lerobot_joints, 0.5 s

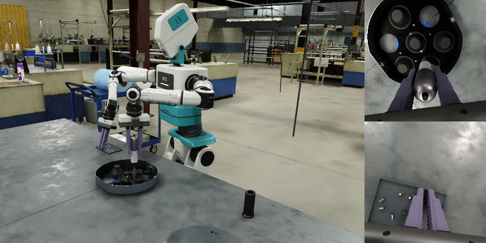R joints 87 40 -114 107 -119 53 -121, 493 -144 778, 32 13 -94, 36 -93 0, 9. L joints 87 62 -84 92 -91 93 -71, 484 369 927, 1 1 -100, -98 20 -1, 36. Torso joints 348. Base. Camera 931 1531 1409, -49 -83 -27, -86 50 3
{"right_j1.pos": 86.5, "right_j2.pos": 39.6, "right_j3.pos": -114.4, "right_j4.pos": 106.5, "right_j5.pos": -119.3, "right_j6.pos": 53.3, "right_j7.pos": -121.5, "right_grip.pos": 7, "left_j1.pos": 87.3, "left_j2.pos": 61.9, "left_j3.pos": -84.1, "left_j4.pos": 92.4, "left_j5.pos": -91.3, "left_j6.pos": 93.4, "left_j7.pos": -70.7, "left_grip.pos": 28, "t1.pos": 348.4, "forward.pos": 0.0, "left.pos": 0.0, "turn_left.pos": 0.0}

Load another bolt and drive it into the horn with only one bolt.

{"right_j1.pos": 86.3, "right_j2.pos": 39.5, "right_j3.pos": -114.5, "right_j4.pos": 106.4, "right_j5.pos": -119.5, "right_j6.pos": 53.2, "right_j7.pos": -121.4, "right_grip.pos": 5, "left_j1.pos": 87.2, "left_j2.pos": 62.1, "left_j3.pos": -83.9, "left_j4.pos": 92.3, "left_j5.pos": -90.8, "left_j6.pos": 93.3, "left_j7.pos": -71.0, "left_grip.pos": 0, "t1.pos": 348.4, "forward.pos": -0.1, "left.pos": 0.1, "turn_left.pos": 0.0}
